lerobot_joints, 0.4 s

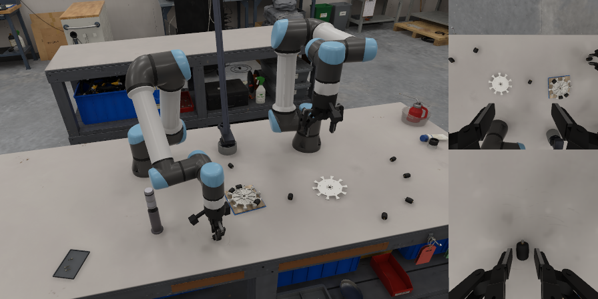R joints 13 25 109 133 90 91, 574 -163 39, -1 0 -100, -98 -21 1, 36. L joints 7 -3 88 86 90 7, 511 231 378, 0 0 -100, 0 -100 0, 85. Camera 1388 -263 958, -82 14 -56, 20 98 -4
{"right_j1.pos": 13.1, "right_j2.pos": 24.5, "right_j3.pos": 109.1, "right_j4.pos": 133.2, "right_j5.pos": 90.1, "right_j6.pos": 91.2, "right_grip.pos": 42, "left_j1.pos": 6.8, "left_j2.pos": -2.8, "left_j3.pos": 88.3, "left_j4.pos": 85.5, "left_j5.pos": 90.0, "left_j6.pos": 6.8, "left_grip.pos": 100}

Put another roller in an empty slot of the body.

{"right_j1.pos": 13.1, "right_j2.pos": 25.1, "right_j3.pos": 109.1, "right_j4.pos": 134.1, "right_j5.pos": 90.0, "right_j6.pos": 91.2, "right_grip.pos": 42, "left_j1.pos": 6.8, "left_j2.pos": -2.8, "left_j3.pos": 88.3, "left_j4.pos": 85.5, "left_j5.pos": 90.0, "left_j6.pos": 6.8, "left_grip.pos": 100}
